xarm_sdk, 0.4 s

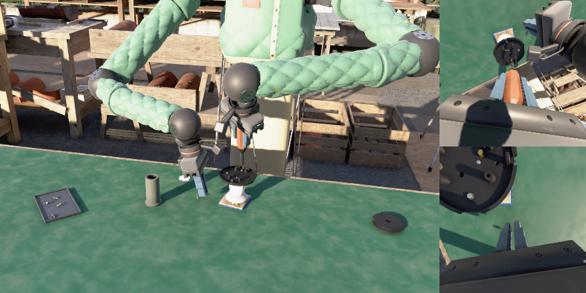R 728 -87 36, 0 25 -97, 100 0 0, 8. L 739 19 220, -50 -4 -87, -54 -76 34, 29. Base. Camera 1753 144 668, -89 -16 -42, -19 98 3
right.set_servo_cartesian([727.9, -86.6, 36.3, -179.9, -14.3, 90.0])
right.set_gripper_position(64)
left.set_servo_cartesian([739.3, 18.8, 219.6, 158.4, 21.2, -43.6])
left.set_gripper_position(221)
base.move(0.0, 0.0, 0.0)

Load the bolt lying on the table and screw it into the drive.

right.set_servo_cartesian([727.1, -89.8, 28.4, -179.9, -14.3, 90.1])
right.set_gripper_position(72)
left.set_servo_cartesian([739.5, 18.7, 220.3, 158.3, 21.2, -43.6])
left.set_gripper_position(0)
